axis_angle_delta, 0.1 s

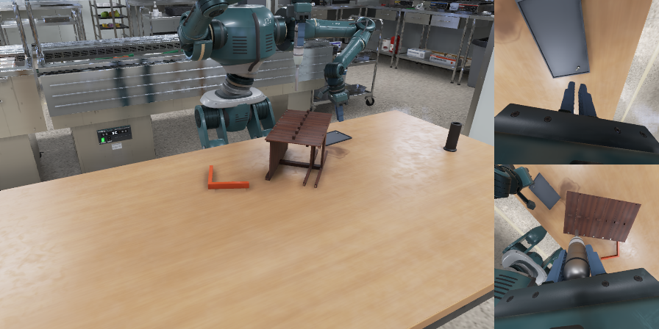R 378 37 417, 1 1 -100, 92 -40 0, 34. L 303 320 75, 6 23 -97, -94 33 2, 9. Base. Camera 1476 -725 621, -79 41 -45, 46 89 0

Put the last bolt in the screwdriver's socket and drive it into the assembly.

right position: 0.0 0.0 0.1; gripper: 0.0
left position: 0.0 0.2 -3.4; rotation: 0.86 -0.50 0.03 5.0; gripper: 1.0
base: 0.0 0.0 0.0
